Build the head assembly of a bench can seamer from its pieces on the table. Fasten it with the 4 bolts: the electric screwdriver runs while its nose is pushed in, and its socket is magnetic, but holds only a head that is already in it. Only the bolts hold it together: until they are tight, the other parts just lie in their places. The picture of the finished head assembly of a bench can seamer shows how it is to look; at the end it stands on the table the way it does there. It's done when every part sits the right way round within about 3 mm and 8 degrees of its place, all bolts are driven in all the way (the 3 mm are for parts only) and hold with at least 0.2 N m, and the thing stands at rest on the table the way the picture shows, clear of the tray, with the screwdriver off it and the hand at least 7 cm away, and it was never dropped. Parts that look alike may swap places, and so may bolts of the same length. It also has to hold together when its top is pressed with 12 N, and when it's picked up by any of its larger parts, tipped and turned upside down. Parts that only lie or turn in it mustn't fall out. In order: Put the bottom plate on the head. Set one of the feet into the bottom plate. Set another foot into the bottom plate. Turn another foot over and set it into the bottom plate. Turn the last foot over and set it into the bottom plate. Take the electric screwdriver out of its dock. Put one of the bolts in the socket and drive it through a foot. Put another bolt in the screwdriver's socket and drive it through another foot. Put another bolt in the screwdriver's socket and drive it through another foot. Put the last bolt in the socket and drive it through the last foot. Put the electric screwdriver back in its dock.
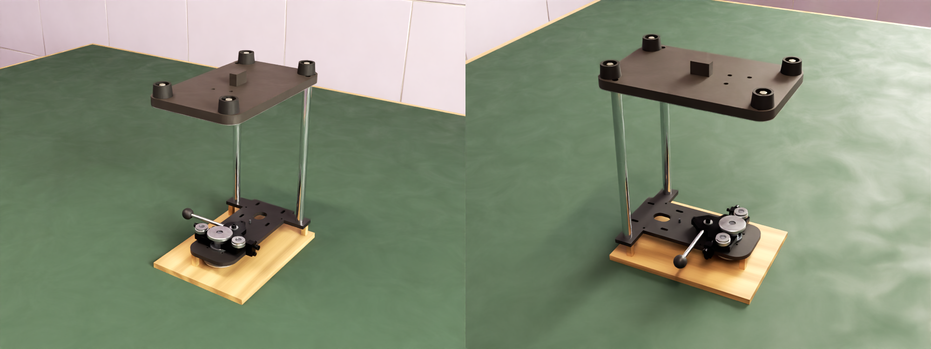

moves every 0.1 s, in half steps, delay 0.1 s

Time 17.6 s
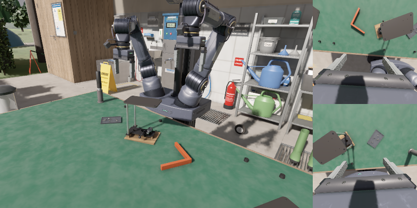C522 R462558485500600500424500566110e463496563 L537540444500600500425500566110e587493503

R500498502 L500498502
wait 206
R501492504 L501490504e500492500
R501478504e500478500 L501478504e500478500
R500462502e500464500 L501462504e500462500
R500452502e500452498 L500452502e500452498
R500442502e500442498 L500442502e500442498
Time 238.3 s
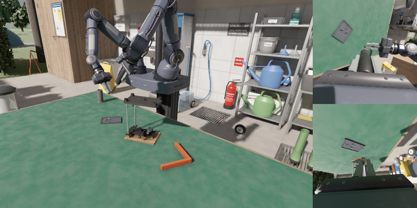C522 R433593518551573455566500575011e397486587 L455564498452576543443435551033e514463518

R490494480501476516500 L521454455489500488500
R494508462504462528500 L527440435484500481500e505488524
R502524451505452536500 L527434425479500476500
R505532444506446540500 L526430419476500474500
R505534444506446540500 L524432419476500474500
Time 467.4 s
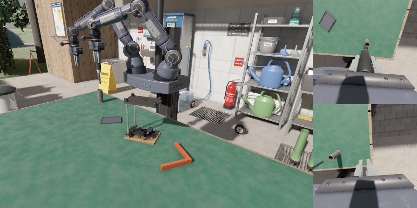C522 R358567592500600500425500566011e414465626 L405556561500600500425500567033e477473543

L500502502
hold
hold
hold
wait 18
L502514502
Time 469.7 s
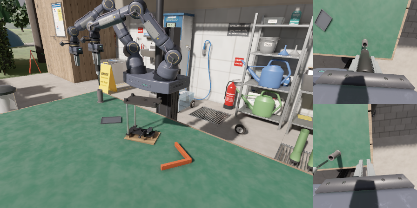C522 R358567592500600500425500566011e414465626 L404559563500600500425500567033e475475544

L502538502
L504556501
L504560499
L504562499
L502562502
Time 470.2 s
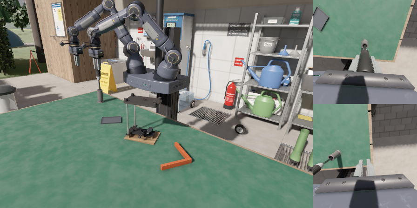C522 R358567592500600500425500566011e414465626 L404568563500600500425500567033e472478544

L502556502
L502546502
L502532500
L504518499
L502506500
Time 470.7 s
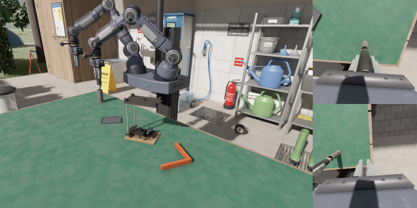C522 R358567592500600500425500566011e414465626 L404584563500600500425500567033e467483545

L504504501
L502504502
L504504499
L502502500
L502502500
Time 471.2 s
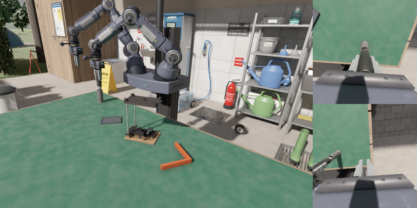C522 R358567592500600500425500566011e414465626 L404586563500600500425500567033e466484545

L502504502
L504504499
L504504499
L502502500
L502504502
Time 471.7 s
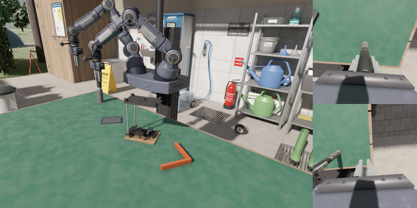C522 R358567592500600500425500566011e414465627 L404588563500600500425500567033e466485545

L502504502
hold
hold
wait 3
Le500498520
hold
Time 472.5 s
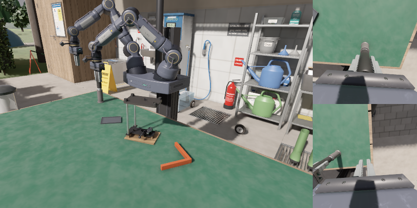C522 R358567592500600500425500566011e414465626 L404589563500600499425501567033e465485545

L503502504500500500528
hold
hold
hold
hold
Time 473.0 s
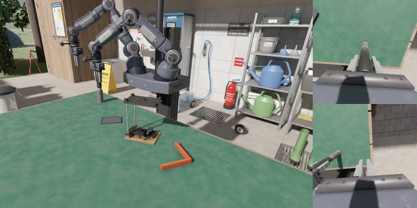C522 R358567592500600500425500566011e414465627 L403589563500600499425501567046e465485548

L504498499
L502490500
L502472500
L502450500
L502430500
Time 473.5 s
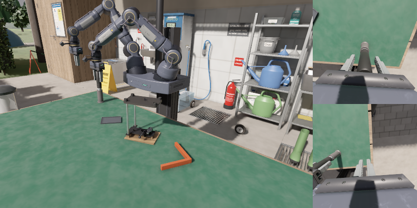C522 R358567592500600500425500566011e414465627 L403588563500600500425501567061e466484548

L504420499
L502418500
L502424500
L502444502
L502460502
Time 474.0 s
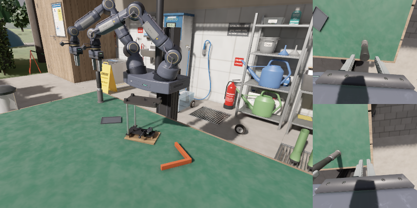C522 R358567592500600500425500566011e414465626 L403568563500600500425500567061e473477547

L504480501
hold
hold
hold
hold
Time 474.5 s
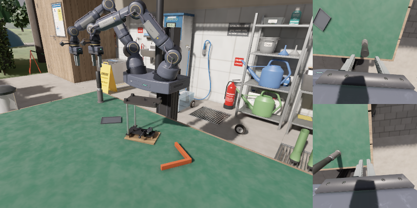C522 R358567592500600500425500566011e414465626 L404563563500600500425500567061e474475547

L502498500
hold
hold
hold
hold
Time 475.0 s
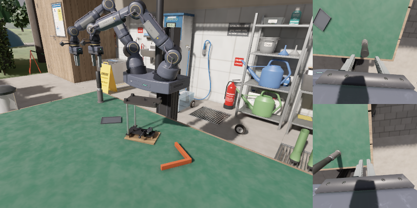C522 R358567592500600500425500566011e414465626 L403563563500600500425501567061e474475547

done
